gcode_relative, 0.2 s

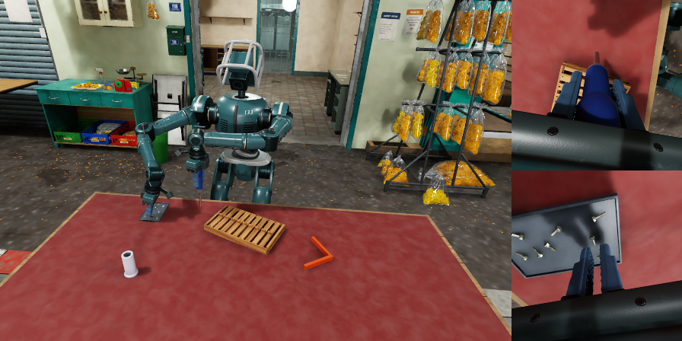R 528 -304 790, 5 -23 -97, 98 20 0, 10. L 471 -73 956, 0 0 -100, -99 17 0, 36. Base. Camera 1544 399 1625, -87 -18 -47, -22 98 3

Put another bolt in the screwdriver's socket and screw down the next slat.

T1 G91 G1 X0.0 Y0.2 Z-4.1 A-0.3 B0.3 C0.0 S10.0
T2 G91 G1 X0.0 Y0.0 Z0.0 A0.0 B0.0 C0.0 S0.0
